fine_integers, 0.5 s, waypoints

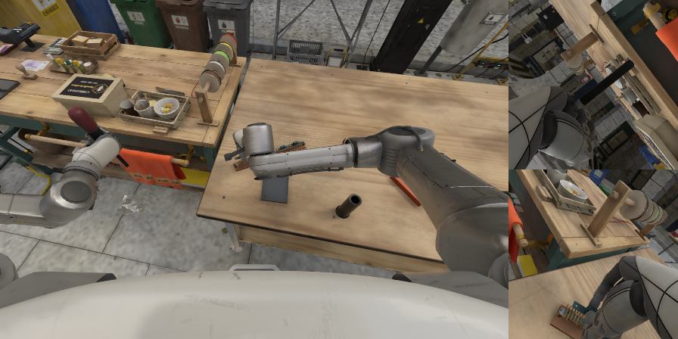R 563 45 68, -1 0 -100, 93 35 -1, 0, tips 18 41 122, 19 61 124, 7 48 70, -11 45 62. L 513 459 239, 70 71 -7, -70 70 12, 0, tips 23 -68 113, 22 -45 68, 7 -43 69, -11 -41 63. Base. Head 0 58. Camera 124 3 681, 53 0 -85, 0 -100 0
56340,4519,6778,-17805,-25802,32,0,1811,4114,12222,1924,6067,12404,721,4780,7005,-1058,4527,6222,51318,45905,23932,-5538,15920,6952,0,2343,-6826,11259,2227,-4516,6836,650,-4331,6886,-1064,-4055,6288,0,0,0,1,10132

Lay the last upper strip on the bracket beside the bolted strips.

56446,4594,4539,-17801,-25812,17,0,1609,4594,12109,2000,5563,12137,720,4783,6999,-1055,4477,6206,51340,45822,23951,-5565,15972,6927,0,2435,-7087,11077,2206,-4436,6737,558,-5048,6419,-1074,-4458,5995,5,17,0,4,10131
